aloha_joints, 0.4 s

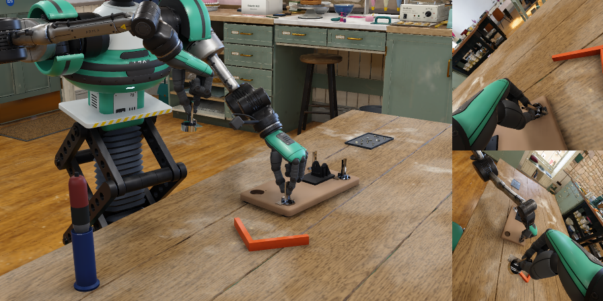R joints 107 47 -88 89 120 -70 -42, 526 -110 277, 0 0 -100, 14 99 0, 0, tips 16 38 124, 17 51 125, 7 45 65, -10 42 58, -21 41 53. L joints 45 16 -39 89 6 -85 50, 604 104 57, 1 0 -100, -97 -24 -1, 0, tips 15 -38 124, 17 -53 125, 7 -44 66, -10 -42 58, -22 -41 53. Torso joints 231. Base. Camera 1575 -857 594, -74 59 -31, 63 78 -1
[0.787, 0.277, -0.688, 1.548, 0.111, -1.476, 0.876, 0.00, 0.015, -0.038, 0.124, 0.017, -0.053, 0.125, 0.007, -0.044, 0.066, -0.010, -0.042, 0.058, -0.022, -0.041, 0.053, 1.863, 0.820, -1.540, 1.558, 2.094, -1.215, -0.734, 0.00, 0.016, 0.038, 0.124, 0.017, 0.051, 0.125, 0.007, 0.045, 0.065, -0.010, 0.042, 0.058, -0.021, 0.041, 0.053, 0.231, 0.000, 0.000, 0.000]

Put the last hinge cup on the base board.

[0.786, 0.278, -0.687, 1.548, 0.111, -1.475, 0.876, 0.15, 0.015, -0.026, 0.125, 0.015, -0.069, 0.125, 0.007, -0.044, 0.070, -0.010, -0.042, 0.062, -0.022, -0.040, 0.056, 1.863, 0.820, -1.540, 1.558, 2.093, -1.215, -0.734, 0.00, 0.016, 0.043, 0.123, 0.018, 0.046, 0.123, 0.007, 0.045, 0.065, -0.010, 0.042, 0.059, -0.021, 0.041, 0.053, 0.231, 0.000, 0.000, 0.000]
